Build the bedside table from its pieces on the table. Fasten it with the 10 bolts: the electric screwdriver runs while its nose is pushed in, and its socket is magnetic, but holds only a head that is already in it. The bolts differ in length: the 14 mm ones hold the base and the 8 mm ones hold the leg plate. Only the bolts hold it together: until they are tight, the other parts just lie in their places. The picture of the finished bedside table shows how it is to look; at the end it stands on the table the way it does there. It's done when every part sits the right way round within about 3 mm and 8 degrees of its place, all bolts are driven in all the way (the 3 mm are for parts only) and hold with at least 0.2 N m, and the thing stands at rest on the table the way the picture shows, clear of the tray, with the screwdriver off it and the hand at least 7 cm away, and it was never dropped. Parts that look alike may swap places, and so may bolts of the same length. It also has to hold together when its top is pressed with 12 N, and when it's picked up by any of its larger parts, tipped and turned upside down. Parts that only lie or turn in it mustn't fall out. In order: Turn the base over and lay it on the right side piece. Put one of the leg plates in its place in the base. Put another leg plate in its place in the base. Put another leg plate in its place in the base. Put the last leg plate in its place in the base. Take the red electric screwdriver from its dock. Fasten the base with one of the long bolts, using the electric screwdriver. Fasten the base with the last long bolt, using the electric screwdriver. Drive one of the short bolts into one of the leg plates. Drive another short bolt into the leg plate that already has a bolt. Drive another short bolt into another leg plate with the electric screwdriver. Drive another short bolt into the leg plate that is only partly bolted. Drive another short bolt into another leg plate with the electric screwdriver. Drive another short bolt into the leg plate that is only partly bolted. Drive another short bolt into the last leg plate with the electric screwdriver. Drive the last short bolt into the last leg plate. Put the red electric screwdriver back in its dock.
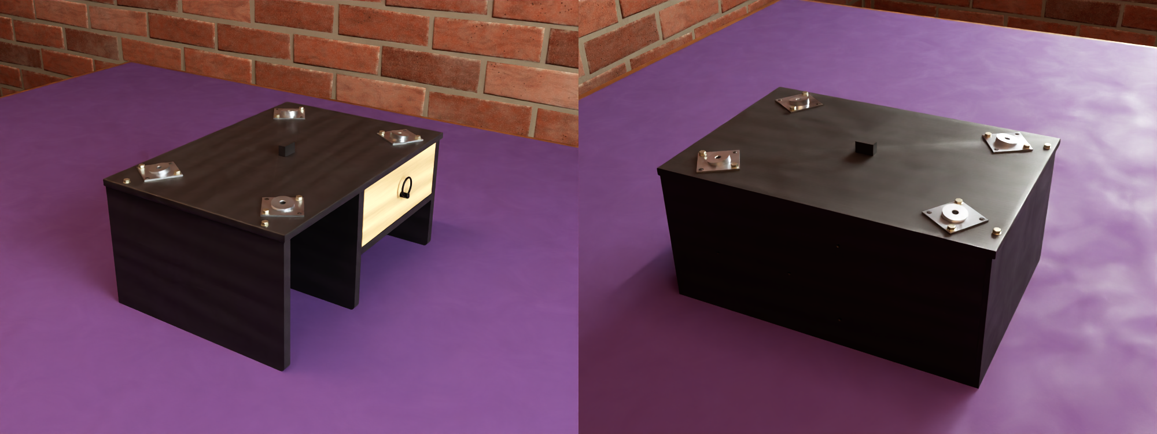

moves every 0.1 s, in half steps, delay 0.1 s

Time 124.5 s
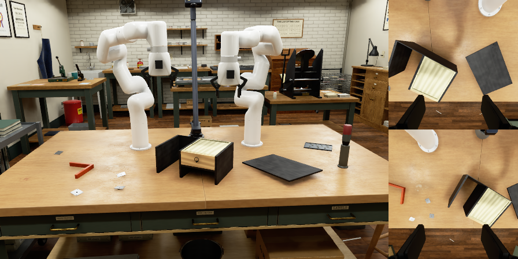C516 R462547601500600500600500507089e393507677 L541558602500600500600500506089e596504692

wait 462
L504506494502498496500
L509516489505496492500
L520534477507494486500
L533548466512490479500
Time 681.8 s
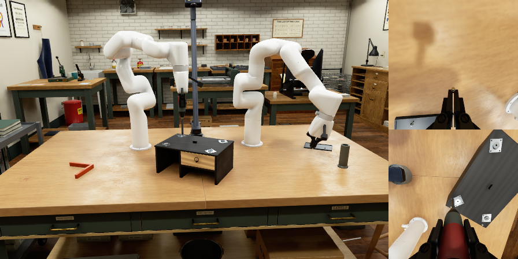C516 R485569618502600500511500401036e400506684 L651628628472595515406470516002e596505662

L419484434496532528500
L410482441494530528500
L406484449492528529500
L405486455492528529500
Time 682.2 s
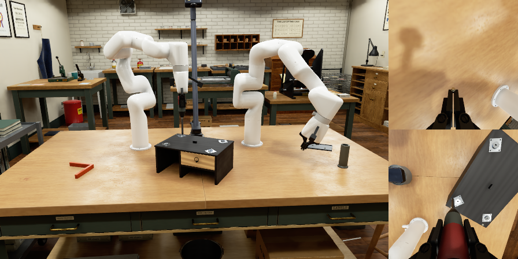C516 R485569618502600500510500401036e400506684 L633624614458588520420453538002e594506658

L405488459490528529500
L403490463488528531500
L402490469488526531500
L398488474486526533500
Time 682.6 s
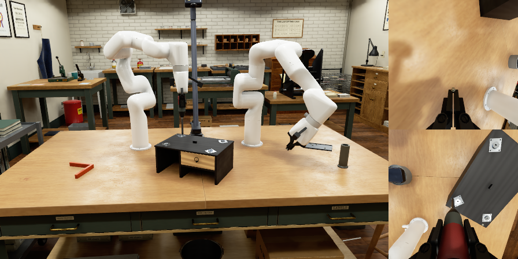C516 R485569618502600500510500401036e400506684 L612621605444579524443442558002e593507655

L401486485486524531500
L400486493484524531500
R498514500 L398484498482524533500
L401484507482522533500
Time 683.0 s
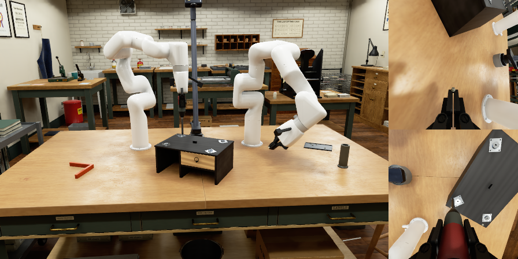C516 R485569618502600500510500401036e400506684 L592619602433569528467439572002e591507654

L401484515481520535500
L402484523479518535500
L401484531477518534500
L405484537477516534500
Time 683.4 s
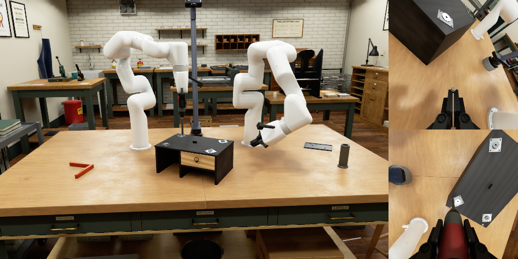C516 R485569618502600500510500401036e400506684 L570615605422555530494445584002e589507656

L405482543477516536500
L408480547475514534500
L410480555473512534500
L418484556476510532500
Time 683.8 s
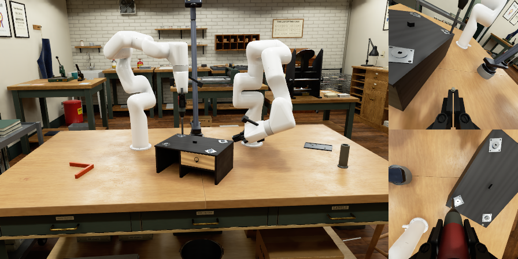C516 R485569618502600500510500401036e400506684 L549611614414539533518463591002e587505660

L430492549482508529500
L449496536487504519500
L470500520493502510500
L485500507
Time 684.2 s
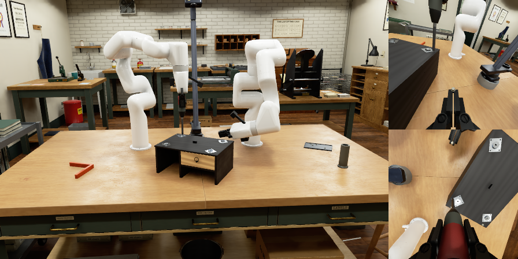C516 R485569618502600500510500401036e400506684 L534609625409526533529482594002e585504662

L494500502
hold
hold
hold
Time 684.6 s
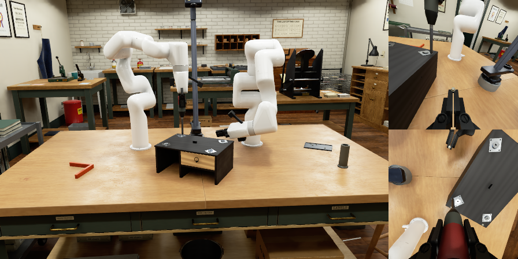C516 R485569618502600500510500401036e400506684 L532609626409525534530483594002e585504662

hold
hold
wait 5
R498512500
R498504500
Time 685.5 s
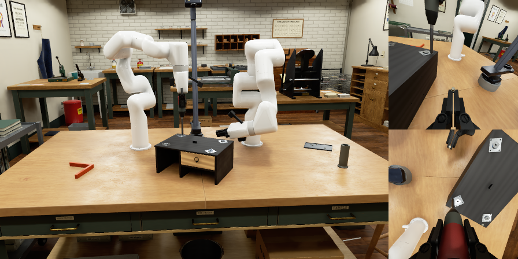C516 R485569618502600500510500401036e400506684 L532609626409525534530483594002e585504662

R498496500
R500486500
R500480500
R504474500
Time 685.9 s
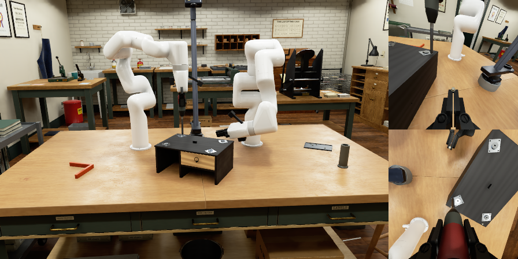C516 R485568618502600500510500401036e400506684 L532609626409525534530483594002e585504662

R512482503
R532488504
R554486506
R571488513
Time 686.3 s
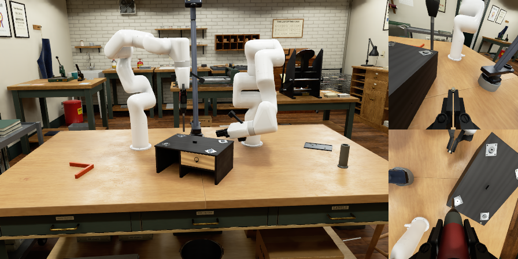C516 R490563619502600500510499401036e404504681 L532609626409525534530483594002e585504662

R583492520
R590494525
R592496525
R585494522
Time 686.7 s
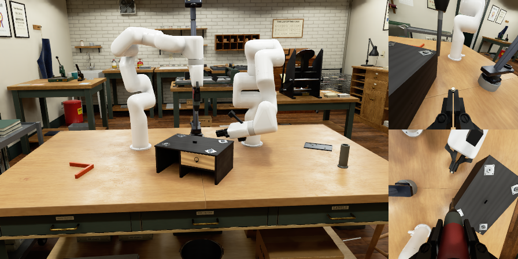C516 R506562623501600500510500401036e413502676 L532609626409525534530483594002e585504662

R577494520
R559494514
R538496507
R518496501
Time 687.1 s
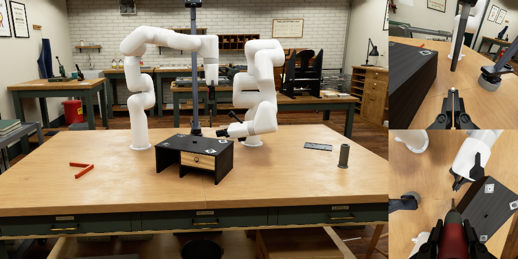C516 R523561627501600500510500401036e424502670 L532609626409525534530483594002e585504662

hold
hold
hold
hold
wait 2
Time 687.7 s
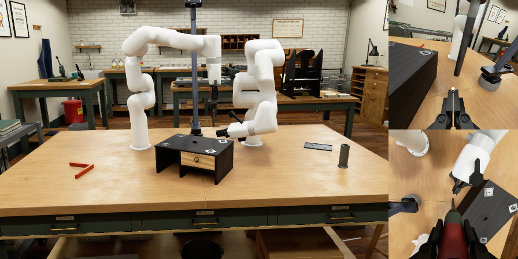C516 R525561627502600500510499401036e426502669 L532609626409525534530483594002e585504662

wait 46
L496496502
L490490505498500498500
L484486505498500496500
L484486503498500494500
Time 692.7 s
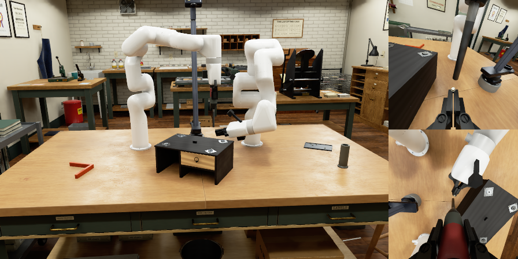C516 R525561627502600500510500401036e426502669 L530607626409526533530483594002e584504664

L488488503
L496490502
L500492502
L502494504
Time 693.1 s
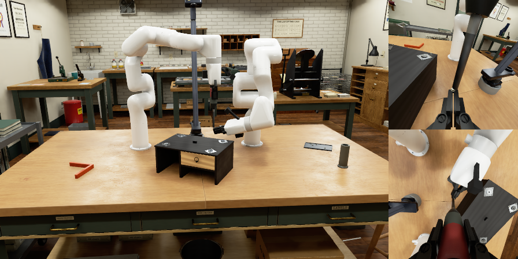C516 R525561627502600500510500401036e426502669 L528605627410529533529483594002e584503669

L502496504
R500500500500502500500 L502498504
R500500500502532500500 L500500502494500502500
R498498498500568500500 L498500500488500505500
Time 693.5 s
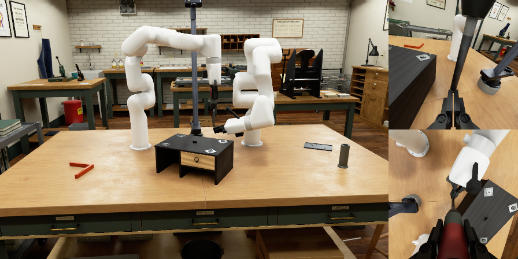C516 R525561628502600500507500400036e426502669 L529604628410529533529483594002e584503671

R498498498500590502500 L498500498484500505500
R500498500500598502500 L498498498486500505500
R500498500500604500500 L498498496488500505500
R500498500500606500500 L498498496488500503500
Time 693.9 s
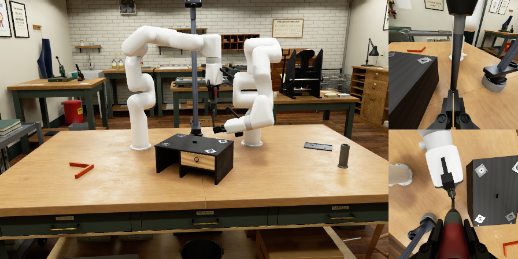C516 R525561627501600499441500419036e426502669 L528604627409529530530495595002e585502673

R500500500500608500500 L500500498492500501500
R502498502500610500500 L498500500496500502500
R500498500500610500500
R500498500500606498500
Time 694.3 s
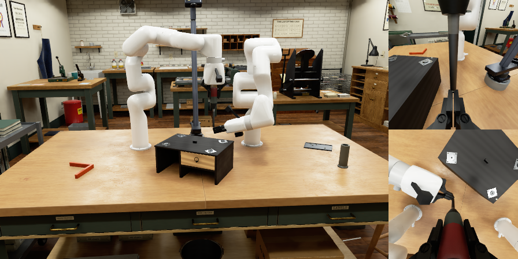C516 R525561627499600498400499499036e427502669 L528604627409529528530500595002e585502673

R500498500500558498500 L500498500
R502498500500496498500 L500496500
R502498500500476498500
hold
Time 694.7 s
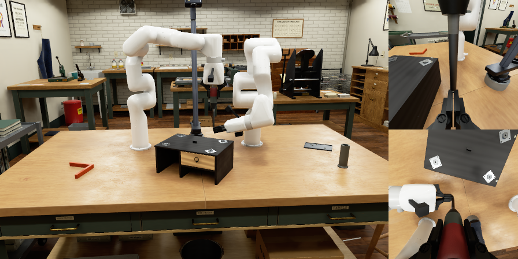C516 R525560627499600498401499517036e427502669 L528604627409529528530500595002e585502674

hold
hold
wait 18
R502500500500496498500
R502500500500480498500 L500500498
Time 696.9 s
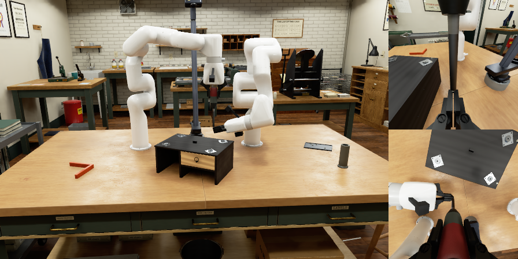C516 R525560627499600498401499514036e427502669 L528604627409529528530500595002e585502674

R502500500500460498500 L500502498
R500500500500436498500 L500502500506500498500
R502498502502418498500 L500500502508500497500
R502498500502408500500 L498498500502500498500
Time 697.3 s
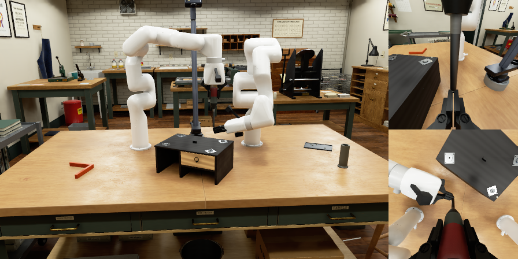C516 R525561627500600498403499476036e427502669 L528604627409529529530497595002e585502673

R502498500500400500500 L498498498492500501500
R500500502500400498500 L498500498488500505500
R500500502502400498500 L500502498490500505500
R502498502502398498500 L500500500498500502500
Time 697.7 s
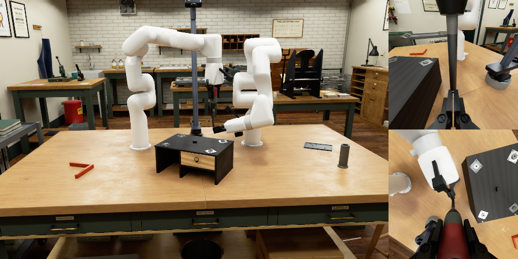C516 R525561627501600499453499412036e426502669 L528605627408529528530504595002e585502673

R502498502502400500500 L500498500506500498500
R500498502502408500500 L500498500506500496500
R500500500502424498500
R500498500500470498500 L500498500
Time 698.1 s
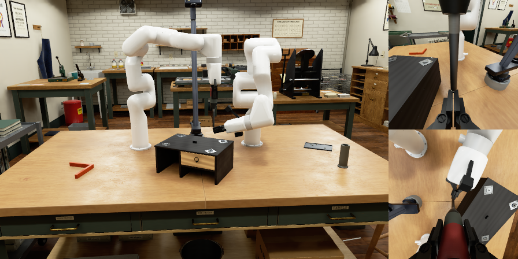C516 R525561627501600500514500401036e426502669 L528604627409530529530500595002e585502673

R502498502500518500500
R502498500500524500500 L500498500
hold
hold
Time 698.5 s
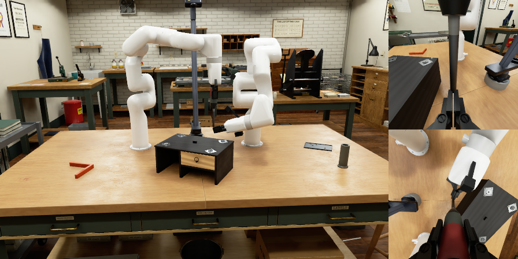C516 R525561627501600500510499401036e427502669 L528604627409530529530501595002e585502674

hold
R500498502502500498500
hold
hold
hold
